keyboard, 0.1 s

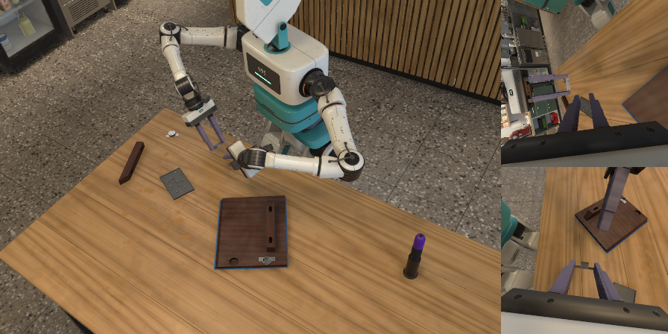R -266 1303 1329, 35 87 -35, -72 1 -69, 45. L -213 1290 1225, -46 64 62, 47 76 -44, 23. Base. Camera 1479, -8 74 67, 99 10 0

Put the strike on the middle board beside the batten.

R> d9 f4 s10 e2 l2 x10 L> f5 w11 i1 e1 j1
